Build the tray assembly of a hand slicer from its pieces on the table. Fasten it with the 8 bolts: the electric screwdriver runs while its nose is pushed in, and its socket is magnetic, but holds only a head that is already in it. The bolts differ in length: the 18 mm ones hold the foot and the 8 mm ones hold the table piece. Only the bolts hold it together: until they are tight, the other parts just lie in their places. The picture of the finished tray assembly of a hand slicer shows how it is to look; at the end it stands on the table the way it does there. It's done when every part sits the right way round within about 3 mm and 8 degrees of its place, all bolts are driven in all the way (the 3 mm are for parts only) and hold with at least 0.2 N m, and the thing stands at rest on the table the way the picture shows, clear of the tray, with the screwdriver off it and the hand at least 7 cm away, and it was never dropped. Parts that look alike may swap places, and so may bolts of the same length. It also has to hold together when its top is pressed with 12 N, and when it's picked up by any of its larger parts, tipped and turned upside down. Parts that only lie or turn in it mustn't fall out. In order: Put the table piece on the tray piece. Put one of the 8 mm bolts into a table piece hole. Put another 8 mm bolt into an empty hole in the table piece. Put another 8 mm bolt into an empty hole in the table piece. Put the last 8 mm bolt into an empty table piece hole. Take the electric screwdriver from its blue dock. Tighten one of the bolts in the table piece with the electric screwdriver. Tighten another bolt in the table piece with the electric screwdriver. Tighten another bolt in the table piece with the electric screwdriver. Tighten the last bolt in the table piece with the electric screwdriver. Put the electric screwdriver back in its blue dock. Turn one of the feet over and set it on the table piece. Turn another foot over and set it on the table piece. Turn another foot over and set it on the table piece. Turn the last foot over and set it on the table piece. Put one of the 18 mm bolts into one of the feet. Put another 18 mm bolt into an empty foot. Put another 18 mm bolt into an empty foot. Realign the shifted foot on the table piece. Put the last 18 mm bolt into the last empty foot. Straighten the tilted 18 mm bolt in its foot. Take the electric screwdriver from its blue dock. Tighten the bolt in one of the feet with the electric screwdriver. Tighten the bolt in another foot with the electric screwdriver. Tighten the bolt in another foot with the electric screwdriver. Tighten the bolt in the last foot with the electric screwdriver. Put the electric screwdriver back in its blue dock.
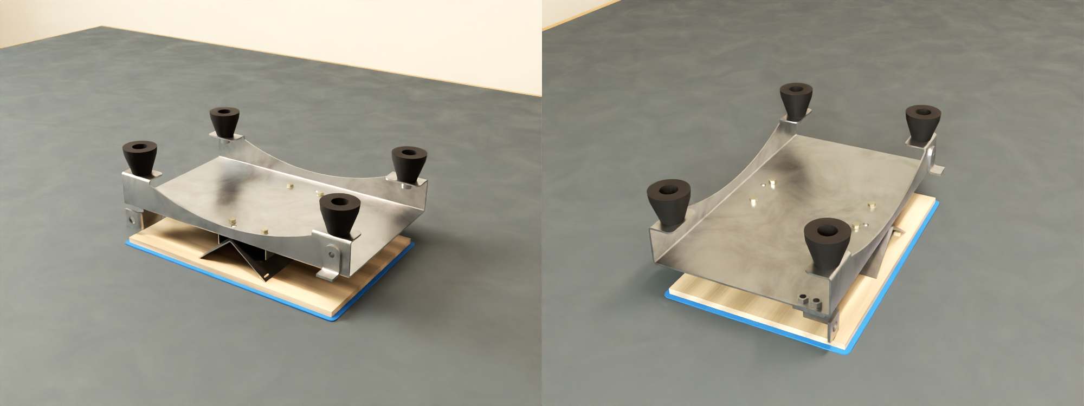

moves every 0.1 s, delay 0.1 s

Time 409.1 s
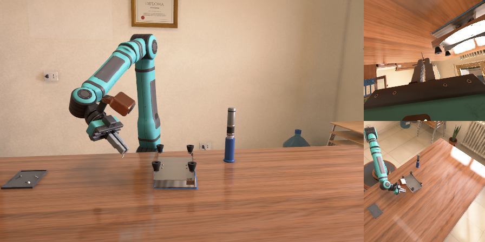C512 R459571479569557454556500583006

R552488500485522484500
R544492500487519487500
R532500500490514491500
R520509500494509495500
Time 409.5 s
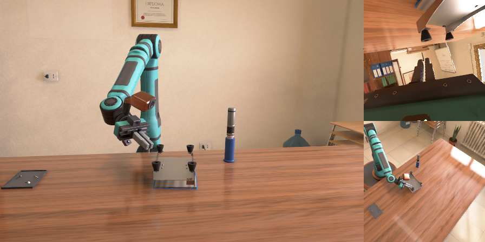C512 R477567478563534430575500567006

R510513501496505497500
R505513501
R502510502
R501506501
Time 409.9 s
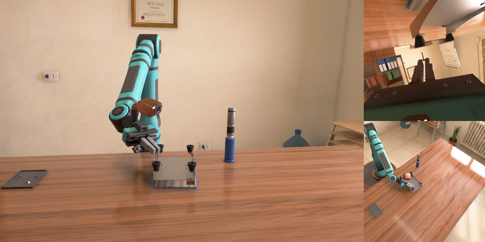C512 R481571478559529425579500562006

hold
R501501501
hold
hold
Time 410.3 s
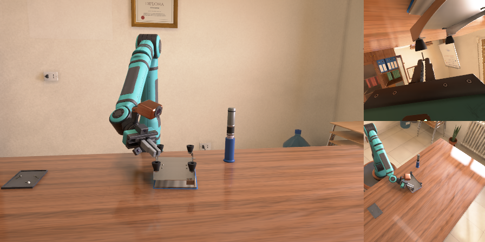C512 R481573478559529425579500562006

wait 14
R500499501
R500502501
R500504501
R500506501
R500506501
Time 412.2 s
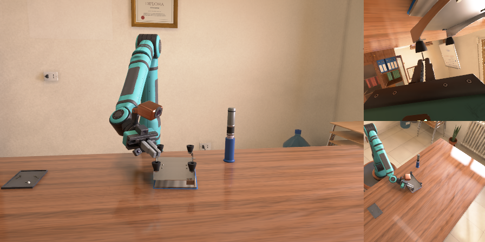C512 R481574478559529425579500562006

R500506501
R500505501
R501503501
R501501500
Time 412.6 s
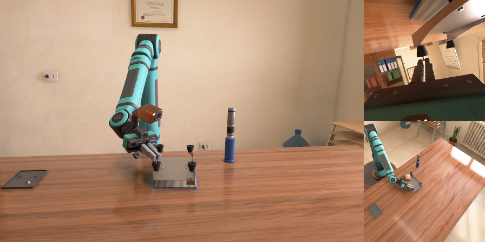C512 R481576478559529425579500562006

R501500501
R500500501
R500500502
R500500502
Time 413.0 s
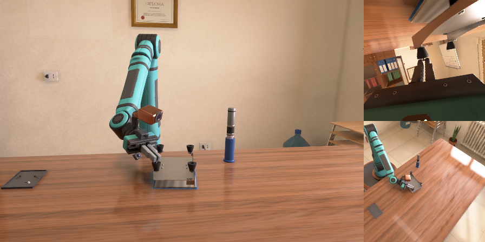C512 R482577478559529425579500562006

hold
R500501502
hold
hold
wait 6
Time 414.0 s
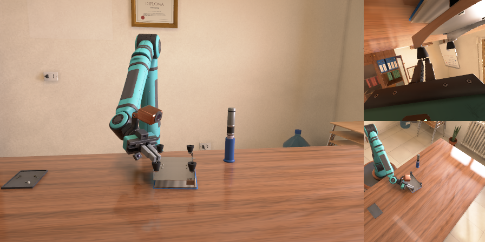C512 R481577478559528424579500562006

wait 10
R500499502
R499498502
hold
R499498503
hold
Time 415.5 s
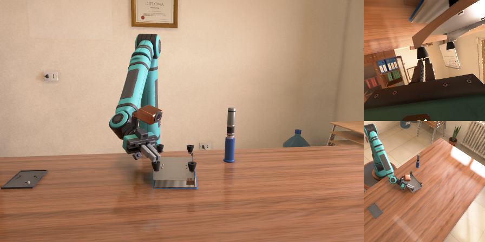C512 R481577478559529425579500562006

hold
hold
R501499501
R501500500
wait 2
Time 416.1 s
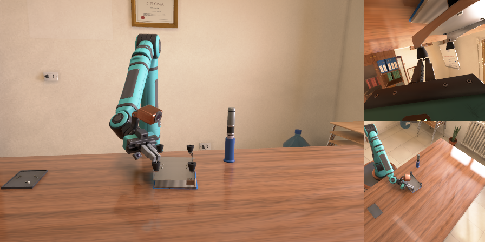C512 R481577478559529425579500562006

R500499501
hold
hold
hold
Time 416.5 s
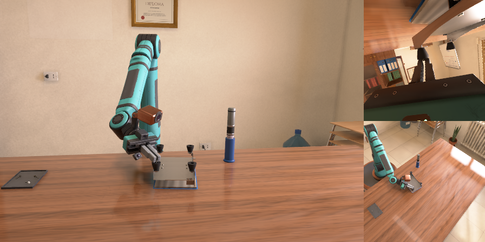C512 R481578478559529425579500562006

hold
hold
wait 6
R500499501500500500514
R500499501500500500505
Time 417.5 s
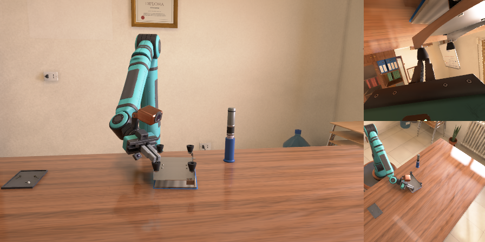C512 R481578478559529425579500562006

hold
hold
hold
hold
